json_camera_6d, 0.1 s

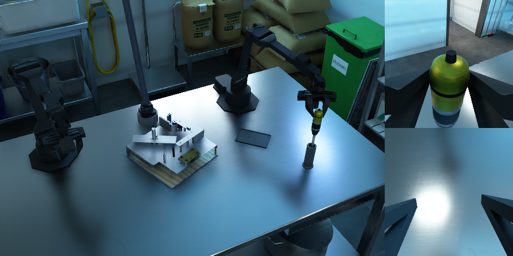R -468 104 1651, 1 78 63, 91 -27 32, 66. L 492 -50 1707, -9 86 -51, -99 -5 10, 35. Camera 1308, -1 -78 -63
{"right": {"position": [-0.468, 0.104, 1.651], "rotation": [-0.418, -0.566, 0.710, 0.908, -0.272, 0.318], "gripper": 0.066}, "left": {"position": [0.492, -0.050, 1.707], "rotation": [-0.061, -0.514, -0.856, -0.994, -0.047, 0.099], "gripper": 0.035}}

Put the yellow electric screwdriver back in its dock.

{"right": {"position": [-0.468, 0.104, 1.651], "rotation": [-0.419, -0.566, 0.710, 0.908, -0.271, 0.320], "gripper": 0.066}, "left": {"position": [0.492, -0.033, 1.720], "rotation": [-0.061, -0.514, -0.856, -0.994, -0.047, 0.099], "gripper": 0.030}}
